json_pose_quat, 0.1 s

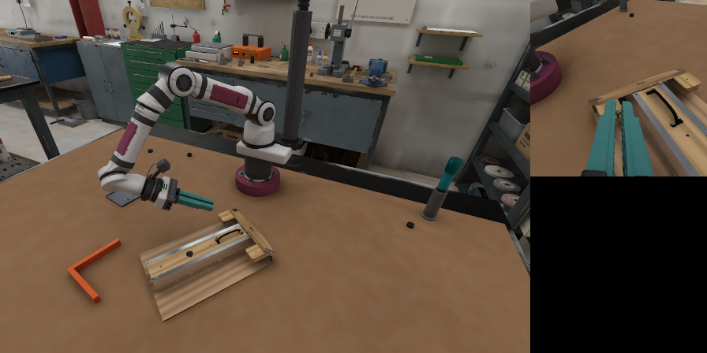R 299 -18 110, -50 73 -46, 85 50 -14, 6. Camera 785 337 599, -78 -30 -55, -39 92 4
{"arm": {"position": [0.299, -0.018, 0.110], "rotation": [0.477, -0.455, -0.724, -0.205], "gripper": 0.006}}

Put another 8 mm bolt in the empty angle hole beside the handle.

{"arm": {"position": [0.295, 0.032, 0.105], "rotation": [0.508, -0.363, -0.748, -0.226], "gripper": 0.004}}
